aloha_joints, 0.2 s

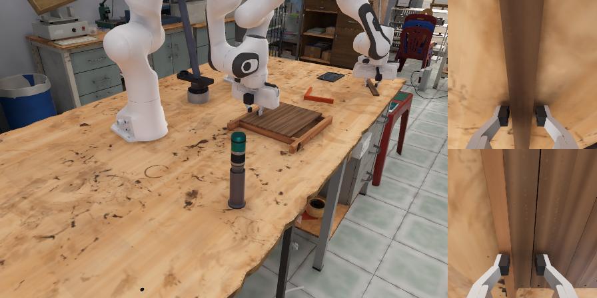R joints 17 19 25 151 -34 12 -13, 324 -43 46, 0 4 -100, 100 -5 0, 33. L joints -2 45 -27 111 36 33 63, 585 657 13, 0 0 -100, -90 -43 0, 34. Camera 935 -1072 560, -51 70 -50, 80 59 0
[-0.028, 0.782, -0.471, 1.935, 0.626, 0.573, 1.097, 0.43, 0.300, 0.337, 0.438, 2.641, -0.590, 0.205, -0.223, 0.41]

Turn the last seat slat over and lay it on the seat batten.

[-0.028, 0.781, -0.471, 1.935, 0.626, 0.573, 1.098, 0.38, 0.300, 0.337, 0.438, 2.641, -0.590, 0.205, -0.223, 0.41]
